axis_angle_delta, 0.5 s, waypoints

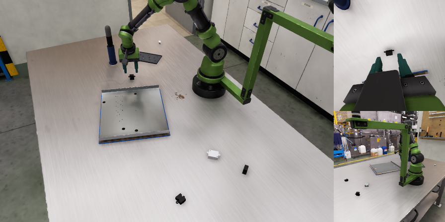R 325 -235 66, -7 -19 -98, -94 34 0, 45. Camera 634 802 752, -33 -66 -67, -90 44 0

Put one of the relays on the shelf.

position: 0.5 0.7 -1.7; rotation: -0.94 0.34 -0.01 33.3
